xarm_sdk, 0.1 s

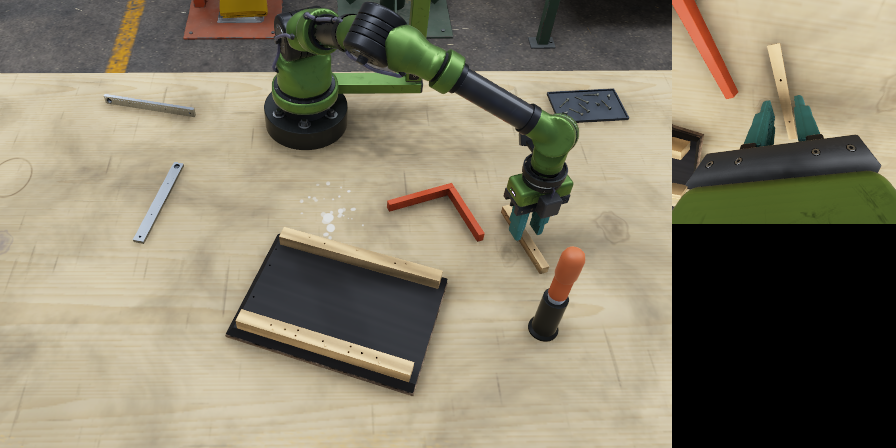R 320 391 39, 0 0 -100, -30 95 0, 30. Camera 1101 52 983, -64 1 -77, 1 100 0
arm.set_servo_cartesian([319.7, 391.3, 38.5, 179.8, 0.1, -162.6])
arm.set_gripper_position(273)

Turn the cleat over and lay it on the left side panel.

arm.set_servo_cartesian([319.7, 390.3, 26.5, 179.8, 0.2, -162.6])
